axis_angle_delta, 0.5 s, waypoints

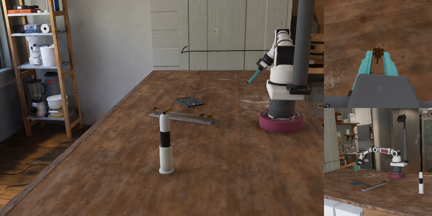R 93 -591 49, 57 -10 -82, -27 -96 -7, 21. Camera 206 1356 516, 20 -93 -31, -98 -20 -4

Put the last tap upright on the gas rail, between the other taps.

position: 12.6 9.5 0.9; rotation: 0.94 -0.04 -0.33 32.2; gripper: 1.9
